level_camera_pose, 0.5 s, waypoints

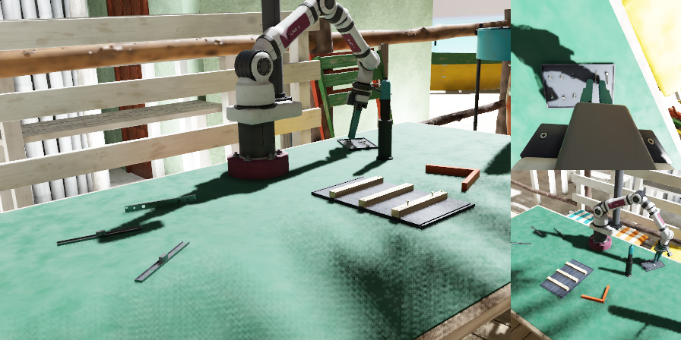R 301 369 1740, -22 97 0, -1 0 100, 11. Camera 396, -1 26 96, 100 5 0
R575592685478597500499500600011

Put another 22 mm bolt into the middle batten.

R575594685478597499496500600011
